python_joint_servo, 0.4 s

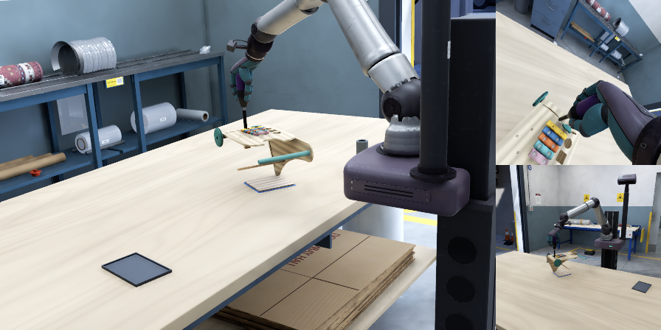R joints 14 39 -9 71 13 33 -11, 692 -203 274, 1 1 -100, 95 -30 0, 26, tips 15 25 124, 21 65 126, 4 66 125, -13 59 122, -28 61 109. Torso joints 676. Base. Camera -508 1315 622, 59 -75 -28, -80 -60 -6
arm.servo_j([0.252, 0.687, -0.154, 1.245, 0.231, 0.569, -0.184])
arm.gripper.move(0.026)
arm.move_thumb(0.015, 0.025, 0.124)
arm.move_index(0.021, 0.065, 0.126)
arm.move_middle(0.004, 0.066, 0.125)
arm.move_ring(-0.013, 0.059, 0.122)
arm.move_little(-0.028, 0.061, 0.109)
torso.move(0.676)
base.move(0.000, 0.000, 0.000)

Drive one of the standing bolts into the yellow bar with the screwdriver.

arm.servo_j([0.254, 0.684, -0.149, 1.250, 0.236, 0.571, -0.185])
arm.gripper.move(0.011)
arm.move_thumb(0.019, 0.060, 0.110)
arm.move_index(0.020, 0.044, 0.117)
arm.move_middle(0.005, 0.054, 0.121)
